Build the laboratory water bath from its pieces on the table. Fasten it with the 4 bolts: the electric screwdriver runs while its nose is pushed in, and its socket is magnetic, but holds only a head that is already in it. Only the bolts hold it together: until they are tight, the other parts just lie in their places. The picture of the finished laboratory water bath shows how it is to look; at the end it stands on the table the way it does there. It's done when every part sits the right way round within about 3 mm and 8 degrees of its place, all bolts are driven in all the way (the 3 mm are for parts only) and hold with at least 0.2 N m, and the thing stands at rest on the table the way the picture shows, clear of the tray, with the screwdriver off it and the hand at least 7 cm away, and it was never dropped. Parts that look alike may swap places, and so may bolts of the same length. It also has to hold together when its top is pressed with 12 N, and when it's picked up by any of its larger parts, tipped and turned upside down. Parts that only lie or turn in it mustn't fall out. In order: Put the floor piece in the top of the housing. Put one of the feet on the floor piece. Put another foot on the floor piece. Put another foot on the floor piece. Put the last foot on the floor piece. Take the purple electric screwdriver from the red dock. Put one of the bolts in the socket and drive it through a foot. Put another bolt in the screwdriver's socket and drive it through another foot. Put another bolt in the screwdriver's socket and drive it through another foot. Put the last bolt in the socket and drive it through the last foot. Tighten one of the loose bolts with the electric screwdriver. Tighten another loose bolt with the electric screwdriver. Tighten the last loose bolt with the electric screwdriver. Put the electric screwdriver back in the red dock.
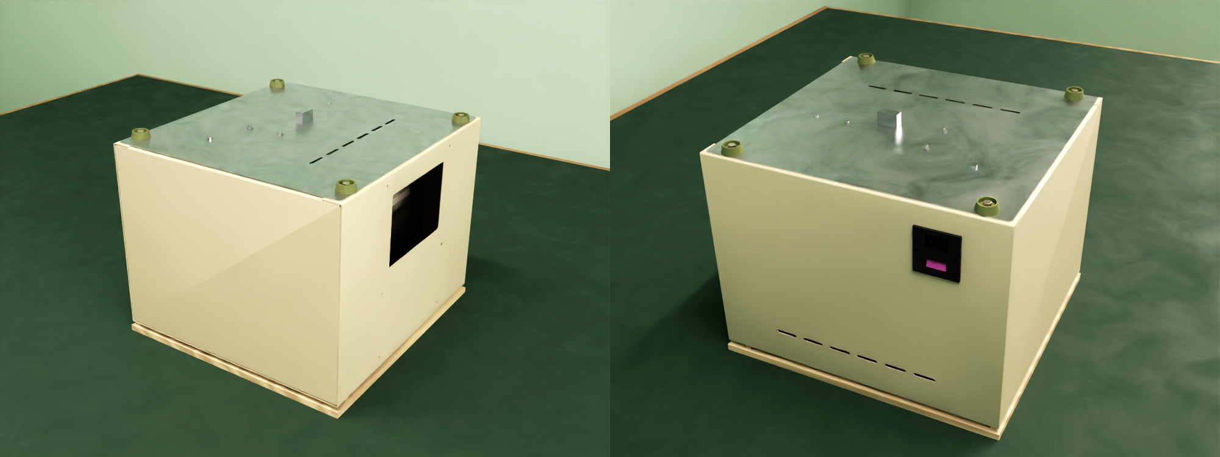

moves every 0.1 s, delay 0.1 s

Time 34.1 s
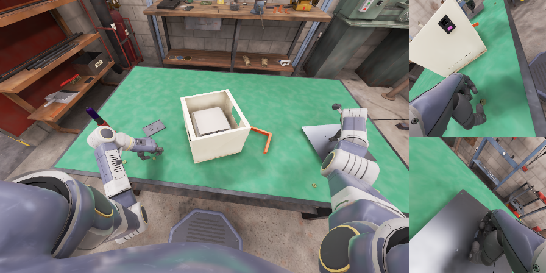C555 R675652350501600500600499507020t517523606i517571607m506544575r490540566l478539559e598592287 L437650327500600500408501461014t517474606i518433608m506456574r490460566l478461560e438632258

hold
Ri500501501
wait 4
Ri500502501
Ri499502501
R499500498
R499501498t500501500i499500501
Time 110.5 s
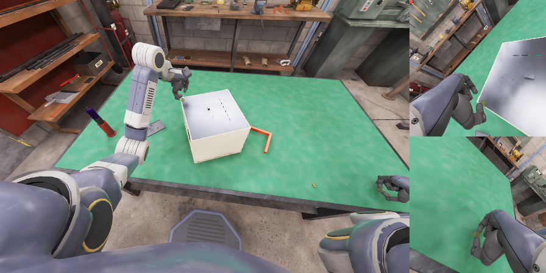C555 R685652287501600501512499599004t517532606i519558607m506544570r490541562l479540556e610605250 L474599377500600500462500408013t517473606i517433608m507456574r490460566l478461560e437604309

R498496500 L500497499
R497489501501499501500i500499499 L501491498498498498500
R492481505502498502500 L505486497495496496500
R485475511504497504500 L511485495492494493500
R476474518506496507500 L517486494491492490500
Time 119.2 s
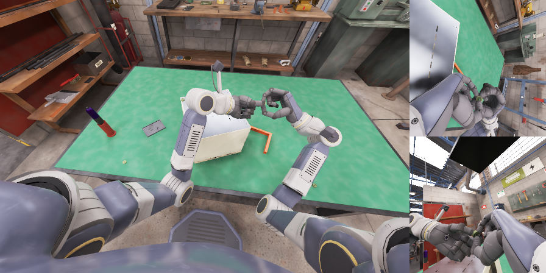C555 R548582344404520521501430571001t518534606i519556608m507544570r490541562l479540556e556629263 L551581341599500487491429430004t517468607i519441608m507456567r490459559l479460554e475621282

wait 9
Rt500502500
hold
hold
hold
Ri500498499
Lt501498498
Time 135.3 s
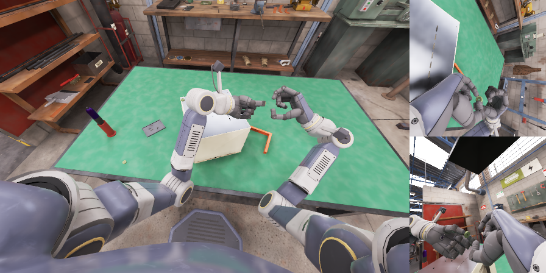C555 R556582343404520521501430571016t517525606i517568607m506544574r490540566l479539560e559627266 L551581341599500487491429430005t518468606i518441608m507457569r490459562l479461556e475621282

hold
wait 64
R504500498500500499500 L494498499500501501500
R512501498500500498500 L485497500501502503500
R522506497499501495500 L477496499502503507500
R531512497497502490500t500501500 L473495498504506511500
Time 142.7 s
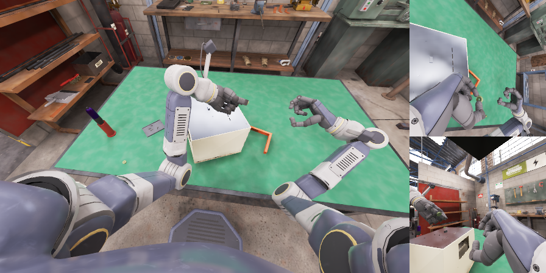C555 R579594341414545522487437576015t517526606i517568607m506544574r490540566l479539560e572622272 L533578338592529475501435424004t518468606i518442608m507457569r490459562l479461556e473614294

R532525487495502483500e528496486 L479492493506509515500e459479536
R528524483495502483500e525498480 L478495493506508515500e445476537
R525524479495502482500e521500477 L476498494506508515500e445472531
R523524474495502482500e517502473 L477500493507508515500e452471524
R521525469494503483500e512504471 L478502493508508515500e459472518
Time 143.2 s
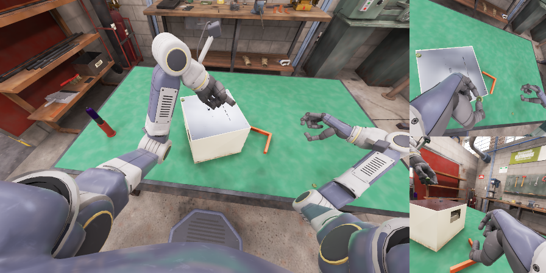C555 R597609334434573520471451582015t517526606i517568607m506544574r490540566l479539560e586620264 L521576335575558468507445417004t518468606i518442608m507457569r490459562l479461556e453601312

R519524467494503483500e508505470 L479503493508508515500e465473513
R517523466494502483500e505504471 L479504494509508514500e469475509
R517523465494502483500e503504470 L479506493509508514500e472478505
R516523464494502483500 L480508492510509514500e472478503
R516524465494502483500 L480509492510509514500e470476502
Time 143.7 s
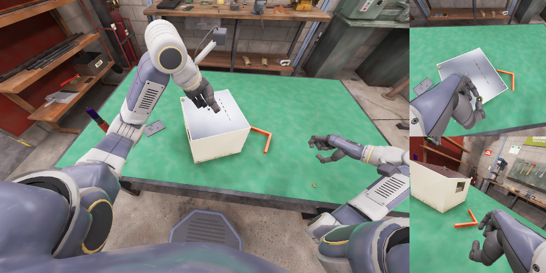C555 R609624316462592513462472588015t517526606i517568607m506544574r490540566l479539560e589623247 L509580332550581470507461408004t518468606i518442608m507457569r490459562l479461556e434587319

R516526466494502483500 L480509493510508513500e469474500
R515527469494502484500 L480510493511508513500e470472497
R513526473495501487500 L480512492511508513500e470471495
R510526479496501489500 L481514492511508513500e472470493
R507526486497501492500e485507493 L482515492511508513500e475468492
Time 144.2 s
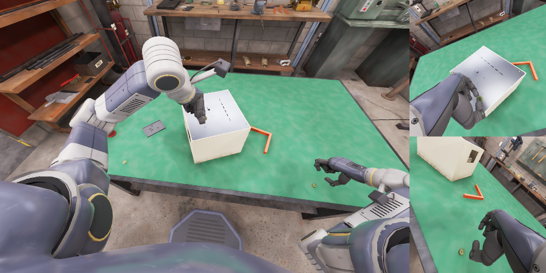C555 R619639298491600504461493592015t517526606i517568607m506544574r490540566l479539560e582627238 L497587329523596482499482402004t518468606i518442608m507457569r490459562l479461556e418573318

R504523492498500494500 L483515493510507511500e479469492
R501518496499500497500 L486516494508506510500e484475493
R500510498e493500499 L490515497507505508500e490481494
L494515498504503505500e494488496
Re497494500 L496511498502502502500i500501499
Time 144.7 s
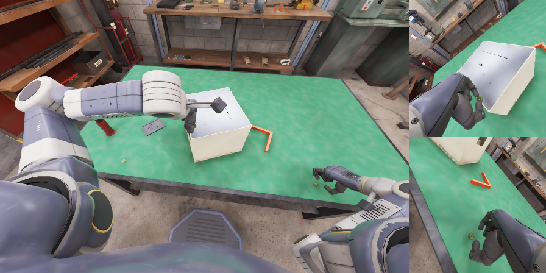C555 R623647294500600500460500592015t517526606i517568607m506544574r490540566l479539560e578628236 L489592326502600498489498401004t518468606i518442608m507457569r490459562l479461556e409555312

hold
R499499500500500499500
Lt499498499i500502499
hold
hold
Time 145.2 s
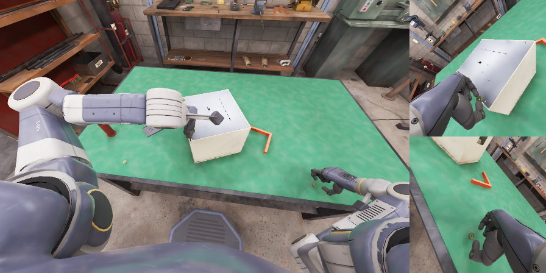C555 R622650294500600500461500592015t517526606i517568607m506544574r490540566l479539560e576630236 L488599327500600500487500401004t518468606i518442608m507457569r490459562l479461556e407556314

hold
Lt500499499
hold
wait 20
L499503499
L499506499
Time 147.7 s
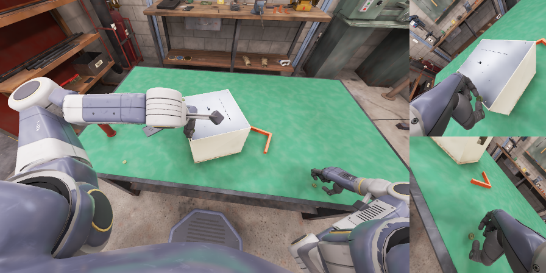C555 R622650294500600500461500592015t517526606i517568607m506544574r490540566l479539560e576630236 L488598327500600500487500401004t517468606i518442608m507456569r490459562l479461556e407556313

L499509499
L500510500
L500510500
L499509500
L498508499
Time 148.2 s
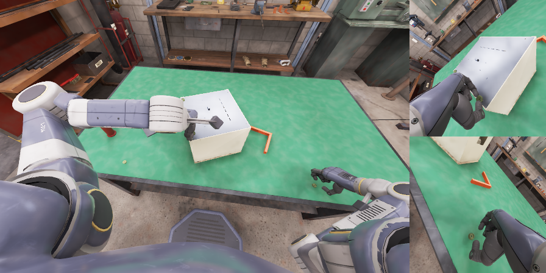C555 R622650294500600500461500592015t517526606i517568607m506544574r490540566l479539560e576630236 L488603327500600500487500401004t517468606i518442608m507456569r490459562l479461556e407559313

L499506499
L499504499
L500503499
hold
L500502499
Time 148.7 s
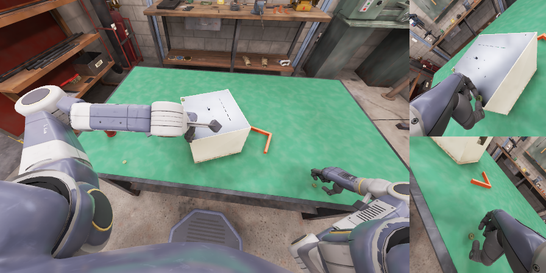C555 R622650294500600500461500592015t517526606i517568607m506544574r490540566l479539560e576630236 L487606327500600500487500401003t517467606i518441608m507456569r490459562l479461556e406560313

hold
hold
hold
hold
Li500502499
Li500501500
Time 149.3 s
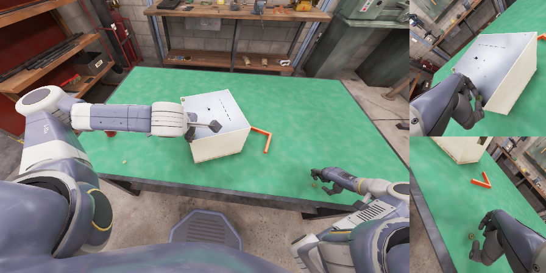C555 R622650294500600500461500592015t517526606i517568607m506544574r490540566l479539560e576630237 L487606327500600500487500401003t517467605i518441608m507456569r490459562l479461556e406561313

Lt500502500i500499500
Lt500503501i500497500
Lt500505500i500496499
Lt500505501i499493500m500500501r500500501l500500501
Lt500503501i499495500m500500503r500500502l500500502
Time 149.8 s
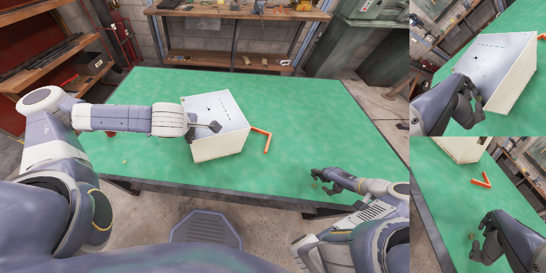C555 R622650294500600500461500592015t517526606i517568607m506544574r490540566l479539560e576630236 L487607327500600500487500401009t517471605i518438608m507456569r490459562l479461556e406561313

Lm500500504r500501503
Lr500501503l500500502
Lt501500500r500500502
Lm499500501r500500501
Lr500500501
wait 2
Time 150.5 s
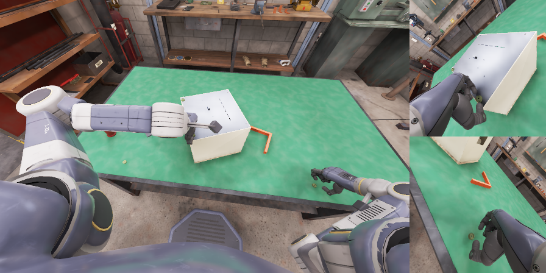C555 R622650294500600500461500592015t517526606i517568607m506544574r490540566l479539560e576630236 L487607327500600500487500401013t518473606i517433608m506457574r490460566l479461559e406561313

L499499499
L499495499
L499490499
L499488499
L500487499
L500488499
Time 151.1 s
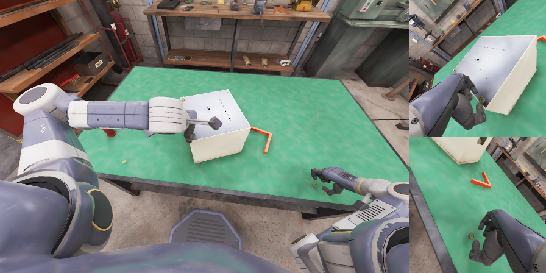C555 R622650294500600500461500592015t517526606i517568607m506544574r490540566l479539560e576630236 L487603327500600500487500401013t518473606i517433608m506457574r490460566l479461559e406559313

L501490498
L501493498
L500495499
hold
hold
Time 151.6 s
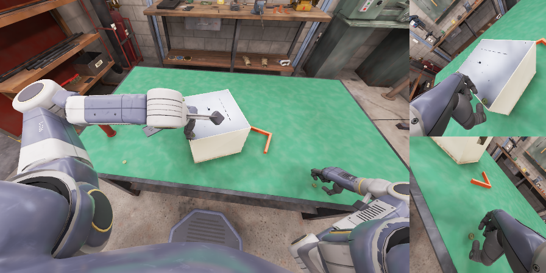C555 R622650294500600500461500592015t517526606i517568607m506544574r490540566l479539560e575630236 L488598327500600500487500401013t518473606i517433608m506457574r490460566l479461559e407557314

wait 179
R500500499
R500501499
R499503499
R498505499
R498505500
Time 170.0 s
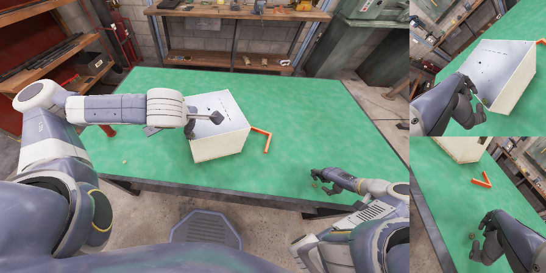C555 R622651294500600500461500592015t517526606i517568607m506544574r490540566l479539560e575630236 L488599327500600500487500401013t518473606i517433608m506457574r490460566l479461559e407557314

R499504500
R499504499
R499505499
R499505500
R498505500
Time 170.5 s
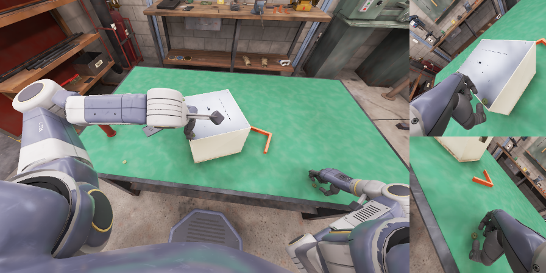C555 R621654294500600500461500592015t517526606i517568607m506544574r490540566l479539560e574630236 L488599327500600500487500401013t518473606i517433608m506457574r490460566l479461559e407557314

R499504499
R499504499
R500504499
R500504499
R499503499
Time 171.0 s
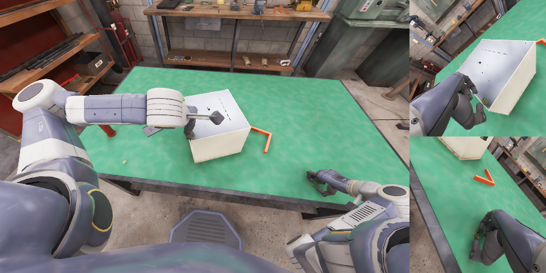C555 R621657294500600500461500592015t517526606i517568607m506544574r490540566l479539560e572631236 L488599327500600500487500401013t518473606i517433608m506457574r490460566l479461559e407557314

R500499499
Rt500503500i500498500m500500499r500501498l500501498
Rt501504499i501496499m500500497r500500497l501500497
R499500499t501504499l501501497
Rm500500497r500500497l501501497
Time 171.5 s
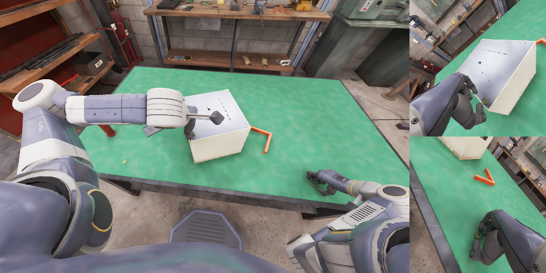C555 R621657294500600500461500592012t517528606i517566607m507544573r490540565l479539558e572631236 L488599327500600500487500401013t518473606i517433608m506457574r490460566l479461559e407557314

Ri500498500m500500497r500500497
Rt500496501i499503501m500500503r500500502l500499502
Rr500500502l500499504
Ri499503501
Ri500502501r500500502
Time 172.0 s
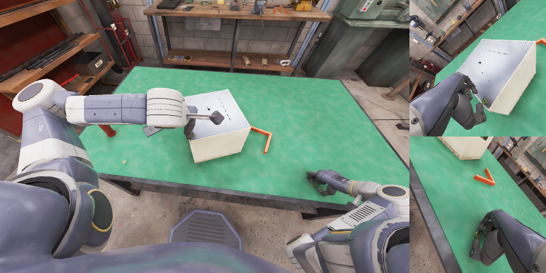C555 R621657294500600500461500592012t518527606i517566607m507543573r490540564l479539558e572631236 L488599327500600500487500401013t518473606i517433608m506457574r490460566l479461559e407557314

hold
Ri500502501
hold
hold
Ri499502501
Ri499501502
hold
hold
Ri499502501
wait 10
Ri499502501
hold
hold
hold
hold
hold
Ri499503501
hold
hold
hold
hold
Ri499502501
hold
Ri499501501
hold
hold
hold
hold
hold
hold
hold
Ri500501502
hold
hold
hold
Ri499501501
hold
hold
hold
hold
hold
hold
Ri500501500
hold
hold
hold
hold
hold
hold
Ri499501501
hold
hold
hold
hold
hold
hold
hold
hold
hold
Ri500500501
hold
hold
hold
hold
hold
hold
hold
Ri499501501
hold
hold
hold
hold
hold
Rt500502500i500498501
Rt500505500i501495500
hold
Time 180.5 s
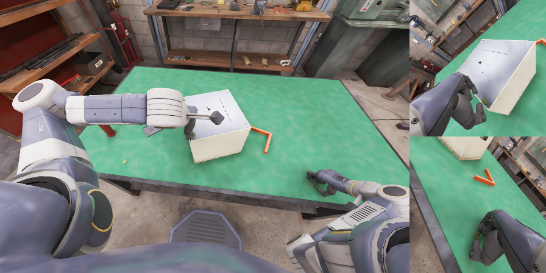C555 R621657294500600500461500592014t518526606i517568608m507544574r490540566l479539559e572631236 L488599327500600500487500401013t518473606i517433608m506457574r490460566l479461559e407557314

Ri501495500
Ri500495500
Rt500501500i500495500
Rt500502500i500495500
Rt500503500i501496500
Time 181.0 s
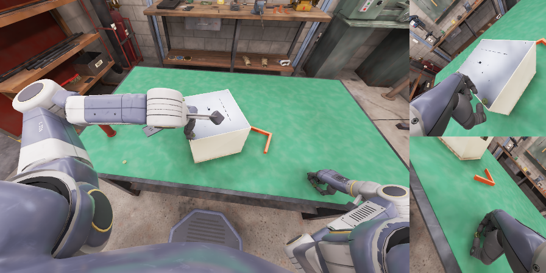C555 R621657294500600500461500592006t518531606i518560607m507544574r490540566l479539559e572631236 L488599327500600500487500401013t518473606i517433608m506457574r490460566l479461559e407557314

Rt500500499i500499500
Rt500502498i500497498m500500499r500501498l500500499
Rt500503498m500500497r500500497l500500497
Rt501504498i501496498
Rm500500497r500500497l501500497
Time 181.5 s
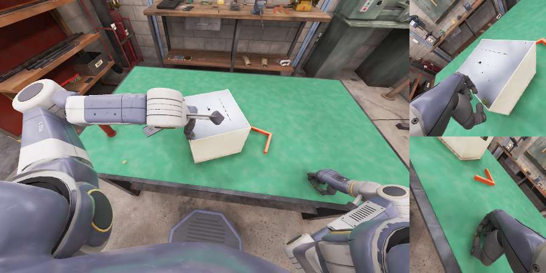C555 R621657294500600500461500592004t518532606i518560608m507544572r490540564l479539558e572631236 L488599327500600500487500401013t518473606i517433608m506457574r490460566l479461559e407557314

Rm500500497r500500497l501501498
Rt500503499m500500497l501501498
Rm500500497r500500497l500500498
Rm500500497l500500498
Rm500500497r500501497l500500498
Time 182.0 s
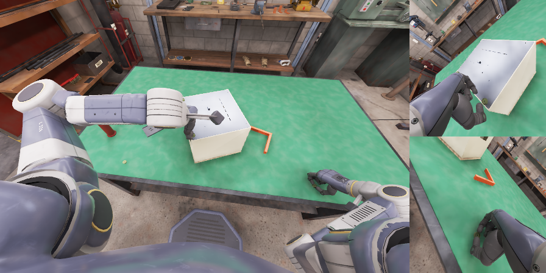C555 R621657294500600500461500592004t518533606i518560608m507544568r490540560l479540554e572631236 L488599327500600500487500401013t518473606i517433608m506457574r490460566l479461559e407557314

Rm500500497l500501498
R499499499t500502499m500501498
R500497499i500496499m500501500r500502500l500501500
R500495500t499501499i500497499m500500501r500501501
R500492500m500500502l500500502
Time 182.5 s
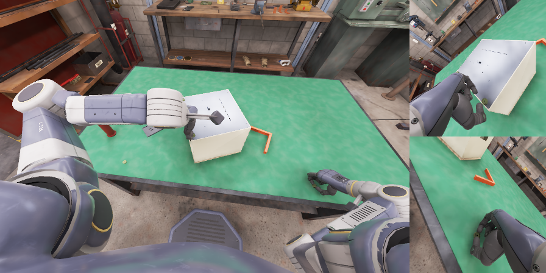C555 R621656294500600500461500592005t518533606i518560608m507545564r490541557l479541552e572631236 L488599327500600500487500401013t518473606i517433608m506457574r490460566l479461559e407557314

R500491499m500499502r500500502
R500490499m500500503
R499491500t500500499r500499502l501499501
Rm500500502l501499501
hold
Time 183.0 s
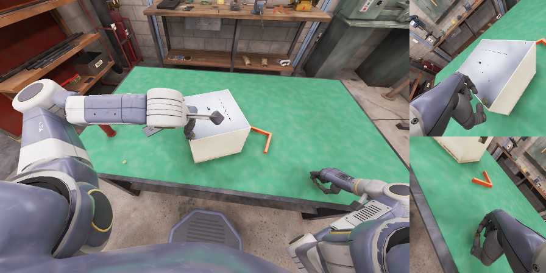C555 R621652294500600500461500592004t517532606i518560608m507544568r490542560l479540554e574630236 L488599327500600500487500401013t518473606i517433608m506457574r490460566l479461559e407557314

R500499499t500501500r500500501l500500501
Rm500500501
hold
hold
hold
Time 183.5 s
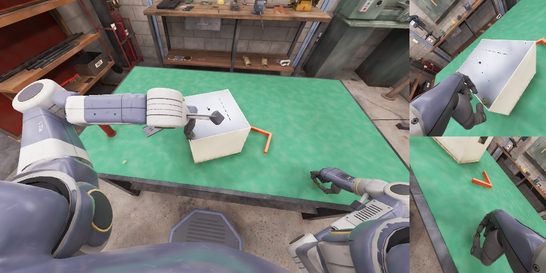C555 R621652294500600500461500592004t517532607i518559608m507544569r490541561l479540555e574630237 L488599327500600500487500401013t518473606i517433608m506457574r490460566l479461559e407557314

hold
Rl500500501
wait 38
R498493500i500498499 L501493498
R495485501 L504485496500501500500
R487478506 L514483490500504500500
R478473512 L525485482500507500500e525474512
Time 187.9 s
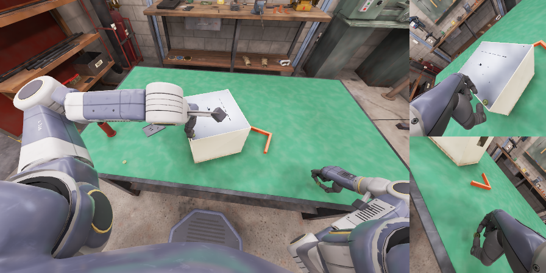C555 R620648295500600500461500592004t517532607i518559608m507544569r490541562l479540556e575630237 L489595326500600500486500401013t518473606i517433608m506457574r490460566l479461559e408556315

R469472517 L519490481500510500500e512475504
R465473519e500501505 L501497486500513500500
R462473520 L477502496500514500500
R462473521 L458504506500512499500
R462475521 L450506511500510499500
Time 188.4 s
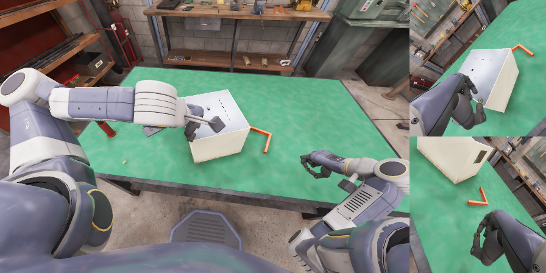C555 R601633302501600500461500592004t517532607i518559608m507544569r490541562l479540556e574630237 L489593318499600500464500407013t518473606i517433608m506457574r490460566l479461559e406551311

R463474521 L451504512500509500500
R464475520 L451504511500509500500e458530437
R466476520 L450505512500509500500
R464475521 L450505512500508500500
R463474523 L451505512500509500500e488522450
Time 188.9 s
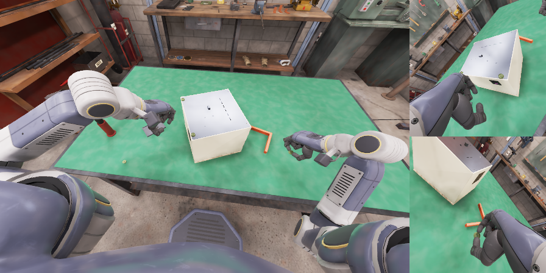C555 R582618317501600500461500592004t517532607i518559608m507544569r490541562l479540556e581627247 L462594327501600500449500414013t518473606i517433608m506457574r490460566l479461559e380568281

R463476523500501501500 L451506512500509501500
R464477522 L452506512500509501500
R465477521 L453506512500509500500
R464476521e516475533 L452505512501509501500t500501500i500499500e500509482
R463476521e523467532 L452505512501509501500
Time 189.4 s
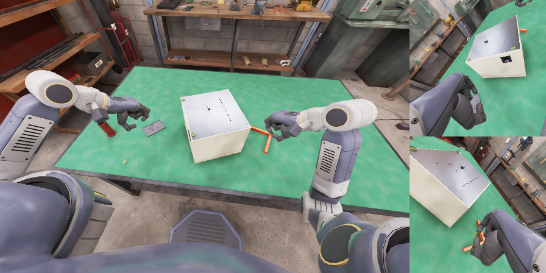C555 R562606330500600500462500592004t517532607i518559608m507544569r490541562l479540556e588619265 L436598335501600499436500423013t518473606i517433608m506457574r490460566l479461559e377579260

R464476520 L452506512500509501500
R467482518e500476532 L453511509500510501500
R471489516 L454517504500511500500
R481498510 L459525497500511500500e503509493
R491506504 L468534489501511501500
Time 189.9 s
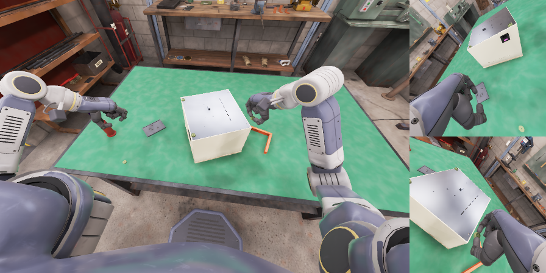C555 R544597340500600500462500592004t517532607i518559608m507544569r490541562l479540556e592604282 L410605339501600499423501437014t518474606i517432608m506457574r490460566l479461559e378583255

R498507500 L480540482501511501500
L491542477500510501500e509520483
L497543476500509501500
L500543476500509501500
L501540479500507501500e511517485
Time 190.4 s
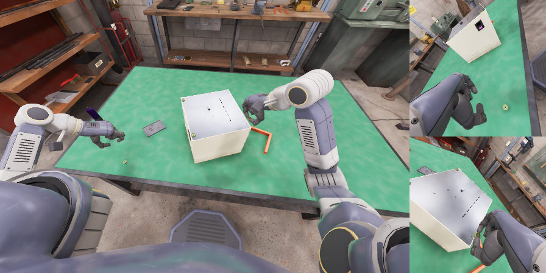C555 R543599341500600500462500592004t517532607i518559608m507544569r490541562l479540556e591606282 L402628329501600500412501452014t518474606i517432608m506457574r490460566l479461559e383594247

L501535484500506500500
L501531488500504500500
L501529491500503500500
L500523495500502500500
L500516497
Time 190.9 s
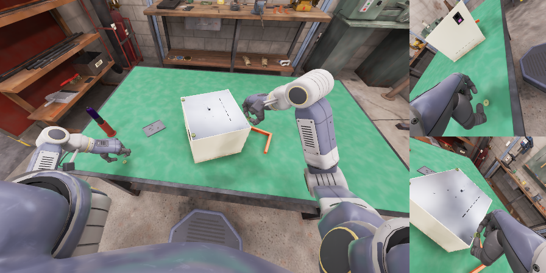C555 R543599341500600500462500592004t517532607i518559608m507544569r490541562l479540556e591606282 L402647322501600500408501461014t518474606i517432608m506457574r490460566l479461559e389602241

L500509499
hold
L501499499
hold
Rt501500499
hold
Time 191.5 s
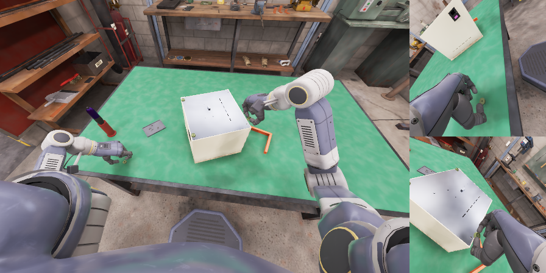C555 R543599341500600500462500592004t517532607i518559608m507544569r490541562l479540556e591606282 L402650322501600500408501461014t518474606i517432608m506457574r490460566l479461559e390604240

hold
Rt500501500
hold
hold
hold
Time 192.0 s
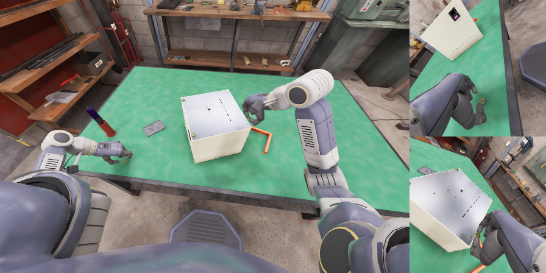C555 R543599341500600500462500592004t518532607i518559608m507544569r490541562l479540556e591606282 L402650322501600500408501461014t518474606i517432608m506457574r490460566l479461559e390604240

hold
Rt499501499
hold
hold
hold
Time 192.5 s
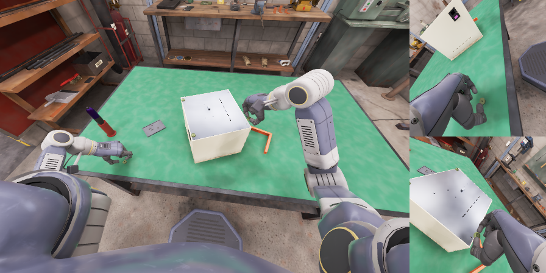C555 R543599341500600500462500592004t518532607i518559608m507544569r490541562l479540556e591606282 L402650322501600500408501461014t518474606i517432608m506457574r490460566l479461559e390604240

hold
hold
hold
hold
Ri501497499
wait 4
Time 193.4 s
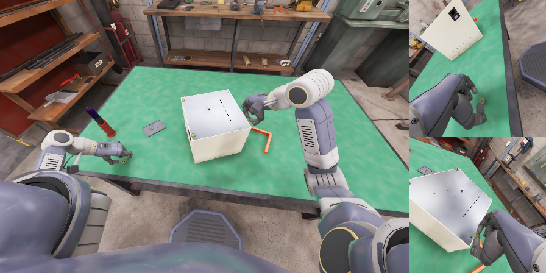C555 R543599341500600500462500592004t518532607i519559608m507544569r490541562l479540556e591606282 L402650322501600500408501461014t518474606i517432608m506457574r490460566l479461559e390604240

R501502499
R501505500
R501508501
R501509501
R501509500
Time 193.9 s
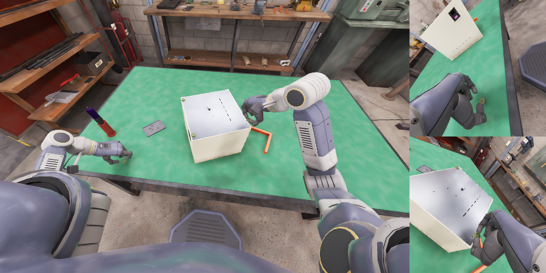C555 R543602342500600500462500592004t518532607i519559608m507544569r490541562l479540556e590607281 L402650322501600500408501461014t518474606i517432608m506457574r490460566l479461559e390604240

R500509500
R500508500
R501506499
R501504498
R501503498
